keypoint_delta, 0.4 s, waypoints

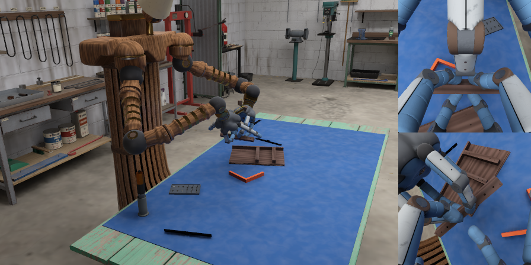R 168 654 1825, 35 72 61, -36 70 -62, 26, tips 0 -23 162, 141 0 162, 0 23 161, -141 0 162. L 186 680 1855, -36 71 -61, -86 -50 -8, 25, tips 0 23 178, 22 1 178, -2 -21 178, -22 -2 177. Base. Camera 866, -1 33 94, 100 3 0

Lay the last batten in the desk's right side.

R516532527501500501497505495t500499501i505500496m500501501r495500496 L500500500514508501488493499t499493496i491492495m509508496r507508497 B500500500
